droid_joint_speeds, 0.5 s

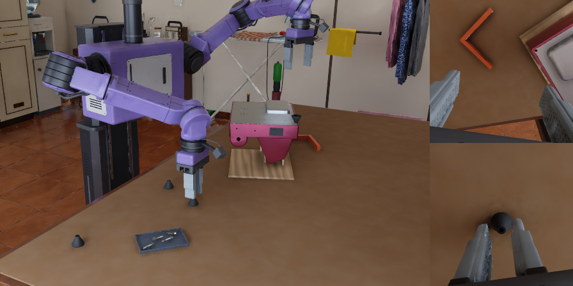R joints 110 43 56 98 -54 -81 -122, 520 -208 40, 0 0 -100, 25 -97 0, 26. L joints 160 55 34 93 -16 -120 -126, 470 380 310, 0 0 -100, -15 -99 0, 94. Torso joints 645. Base. Camera 1325 -1069 587, -61 72 -33, 76 65 1

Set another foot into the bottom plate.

[-0.01, -0.01, -0.01, -0.01, -0.01, 0.02, 0.00, 0.94, 0.00, 0.00, 0.00, 0.00, 0.00, 0.00, 0.00, 0.00, 0.000, 0.000, 0.000, 0.000]
